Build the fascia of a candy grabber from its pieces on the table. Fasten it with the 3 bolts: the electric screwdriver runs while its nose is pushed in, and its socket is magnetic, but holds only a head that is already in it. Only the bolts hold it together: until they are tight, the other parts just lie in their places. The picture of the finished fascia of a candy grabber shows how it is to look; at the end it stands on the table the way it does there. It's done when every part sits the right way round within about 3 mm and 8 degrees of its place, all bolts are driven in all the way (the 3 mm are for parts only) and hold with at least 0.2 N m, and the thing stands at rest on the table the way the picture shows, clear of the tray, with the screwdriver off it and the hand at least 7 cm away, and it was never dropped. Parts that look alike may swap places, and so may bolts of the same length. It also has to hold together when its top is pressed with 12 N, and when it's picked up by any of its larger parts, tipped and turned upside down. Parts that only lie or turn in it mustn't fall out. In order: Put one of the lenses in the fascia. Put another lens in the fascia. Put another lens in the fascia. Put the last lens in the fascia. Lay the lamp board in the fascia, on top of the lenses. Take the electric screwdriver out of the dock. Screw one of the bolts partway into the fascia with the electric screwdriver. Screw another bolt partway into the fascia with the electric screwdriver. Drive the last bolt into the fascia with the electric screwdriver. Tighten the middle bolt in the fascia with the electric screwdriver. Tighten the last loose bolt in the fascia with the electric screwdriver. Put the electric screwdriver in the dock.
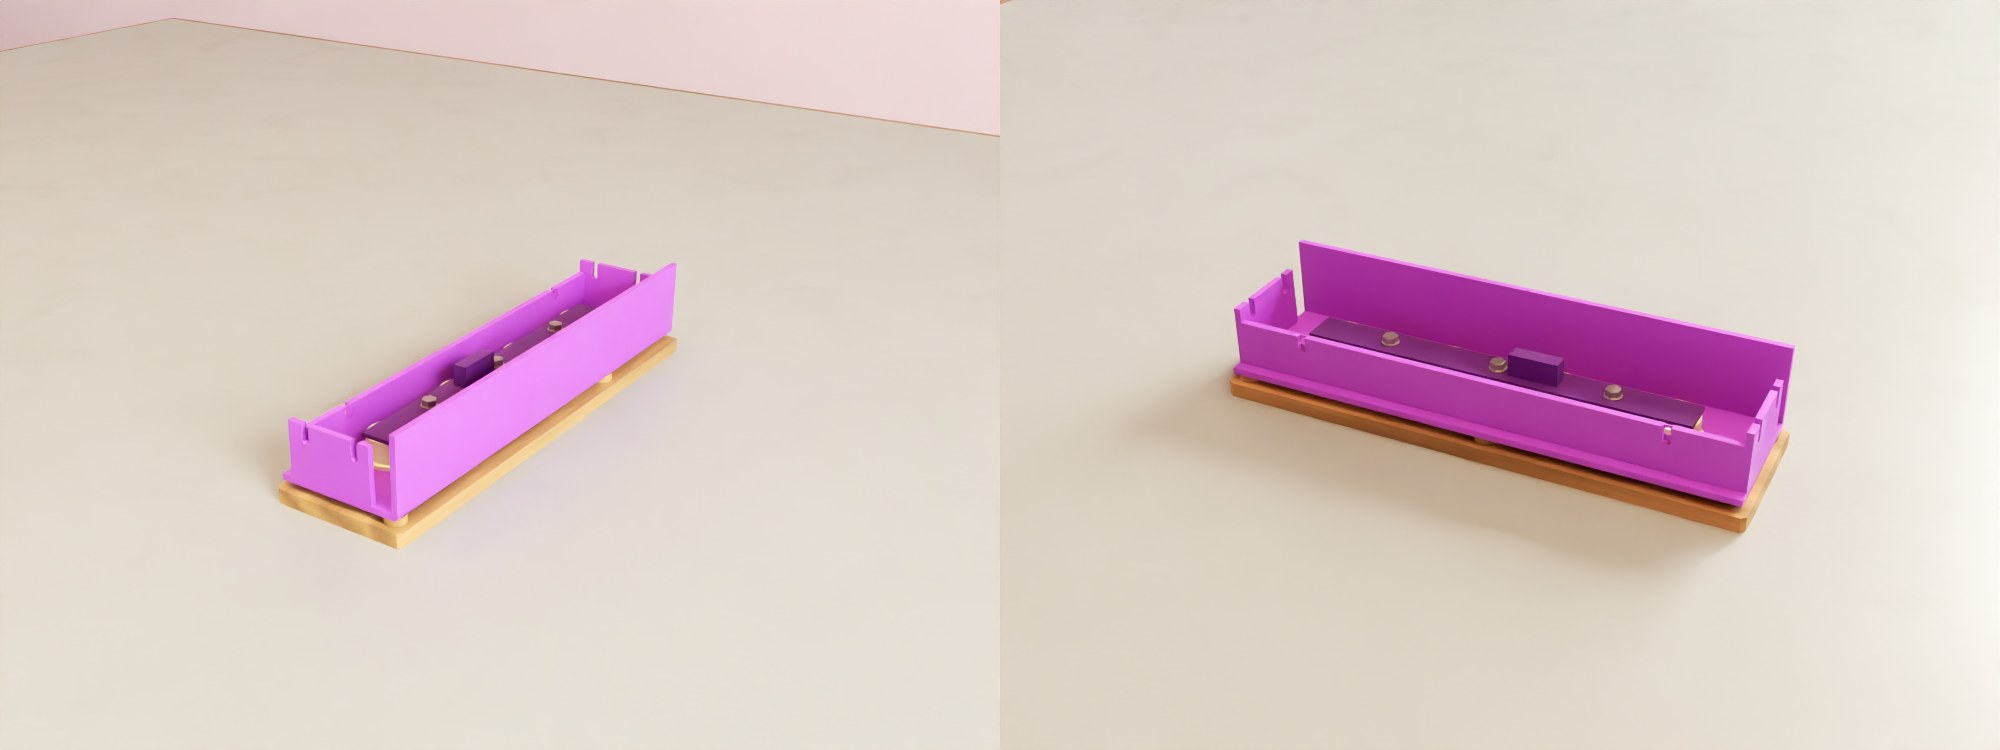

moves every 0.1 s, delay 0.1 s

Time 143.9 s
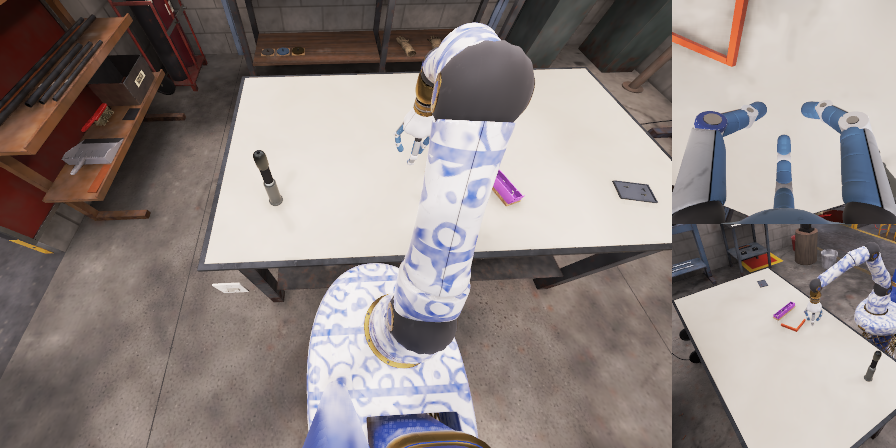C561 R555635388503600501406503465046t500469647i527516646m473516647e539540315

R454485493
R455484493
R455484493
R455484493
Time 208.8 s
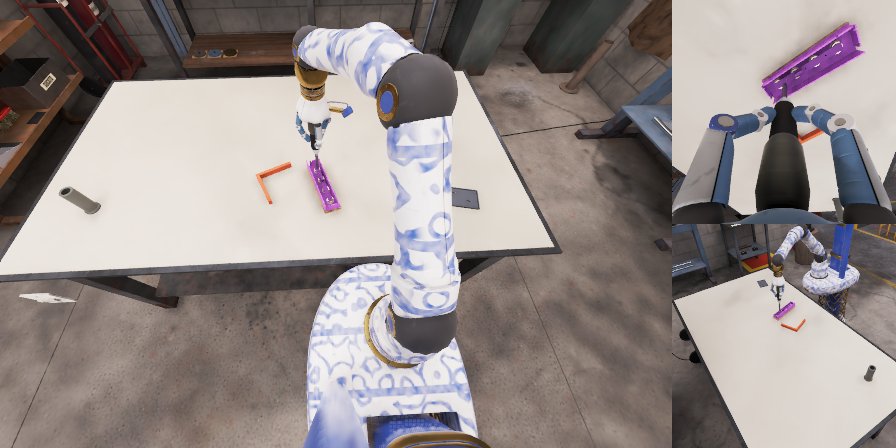C561 R485628395496600506432502427022t500481646i517509646m483510647e525547322

Rt499524487
Rt499524487
Rt499524487
Rt499524487
Rt499524487i473486482
Rt499524487
Rt499524487m527481479
Rt499524487
Rt499524487
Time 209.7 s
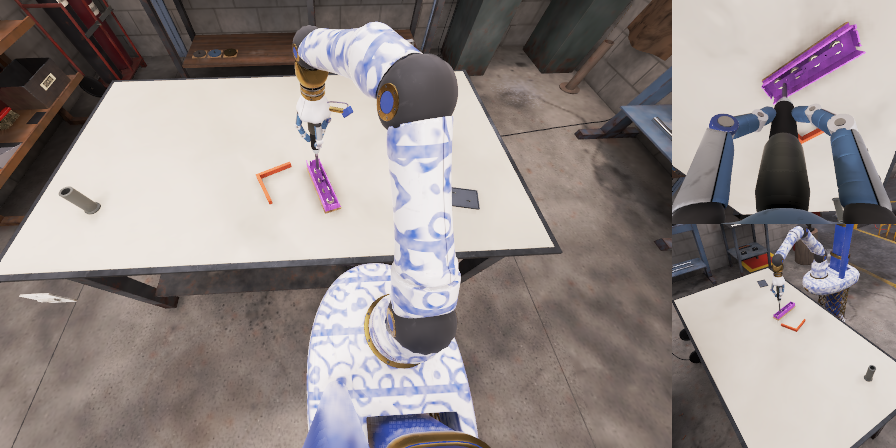C561 R485628395496600506432502427022t500481646i517509646m483510647e525547322

Rt499524487
Rt499524487m527481480
Rt499524487i473487483
Rt499524487
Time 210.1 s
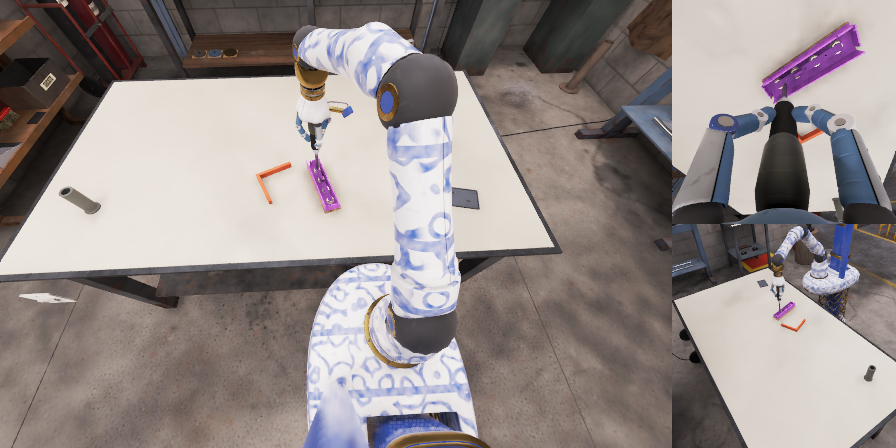C561 R485628395496600506432502427022t500481646i517509646m483510647e525547322

Rt499524487i473486482
Rt499524487i474485482
Rt499523487i475483482m529484480
Rt499523487i476483483
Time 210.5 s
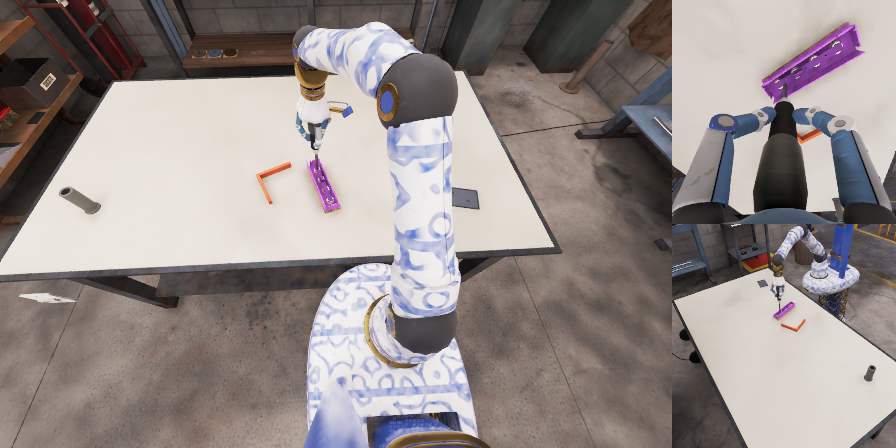C561 R485628395496600506432502427022t500481646i515511645m481508647e525547322

Rt499524487m530485480
Rt499524487
Rt499524487
Rt499524487i476483483
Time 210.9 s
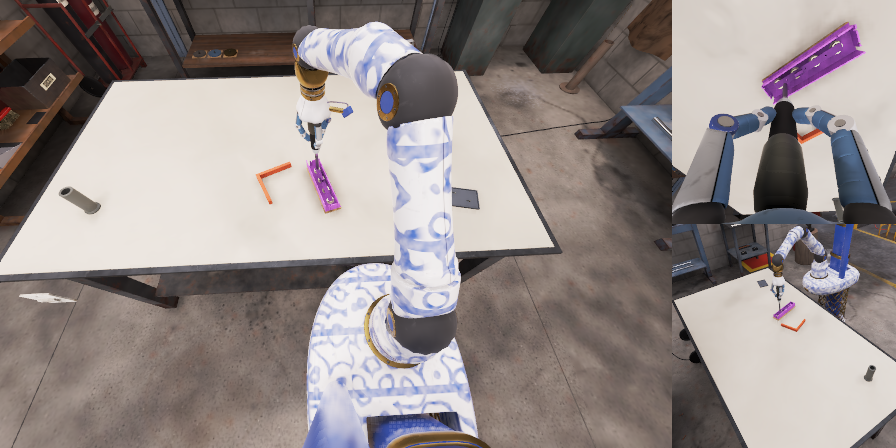C561 R485628395496600506432502427022t500481646i515511646m482508647e525547322

Rt499524487
Rt499524487
Rt499523487
Rt499524487
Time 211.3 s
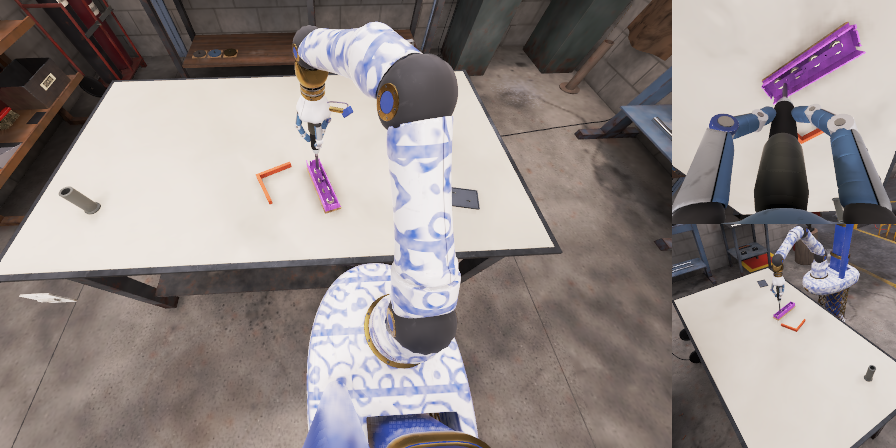C561 R485628395496600506432502427022t500481646i517509646m483510647e525547322

Rt499524487
Rt499524487
Rt499524487
Rt499524487i474486482
Rt499524487m528482479
Rt499524487
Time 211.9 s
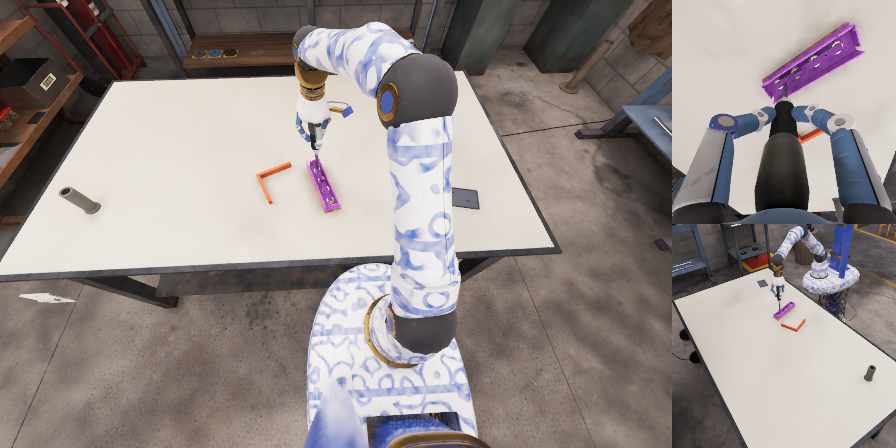C561 R485628395496600506432502427022t500481646i517509646m483510647e525547322

Rt499523487
Rt499524487m528481480
Rt499524487i474486483
Rt499524487
Rt499524487
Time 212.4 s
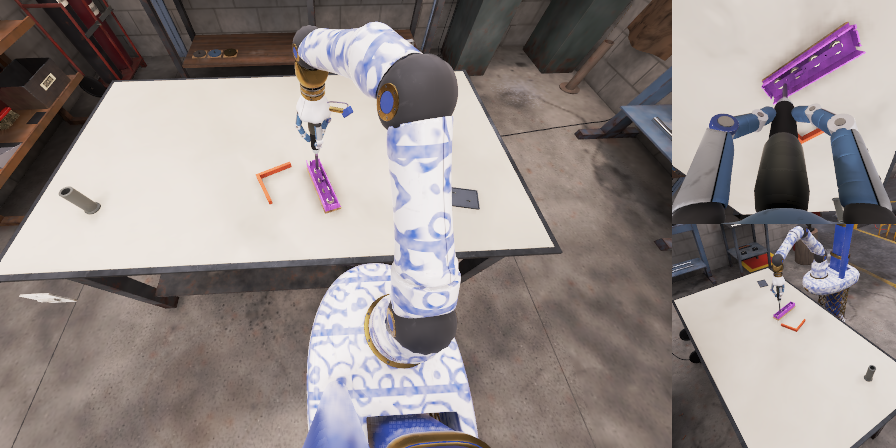C561 R485628395496600506432502427022t500481646i517509646m483510646e525547322

Rt499524487
Rt499524487
Rt499524487
Rt499524487
Rt499524487
Rt499524487
Rt499524487i473487483
Rt499524487
